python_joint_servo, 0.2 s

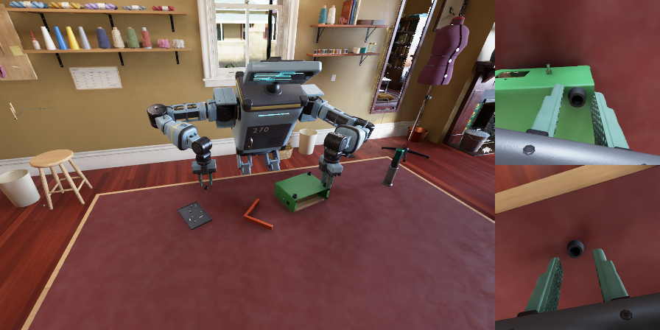R joints 96 92 -85 137 -104 76 -132, 315 -391 37, 1 0 -100, 3 100 0, 36. L joints 107 32 -75 97 -101 98 -29, 528 143 96, -1 0 -100, 100 -3 -1, 32. Torso joints 359. Base. Camera 1260 -399 688, -84 20 -51, 23 97 0
right.servo_j([1.678, 1.612, -1.487, 2.392, -1.819, 1.327, -2.296])
right.gripper.move(0.036)
left.servo_j([1.860, 0.552, -1.317, 1.689, -1.756, 1.713, -0.501])
left.gripper.move(0.032)
torso.move(0.359)
base.move(0.000, 0.000, 0.000)

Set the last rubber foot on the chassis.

right.servo_j([1.653, 1.617, -1.505, 2.389, -1.847, 1.295, -2.296])
left.servo_j([1.863, 0.552, -1.315, 1.690, -1.753, 1.716, -0.500])
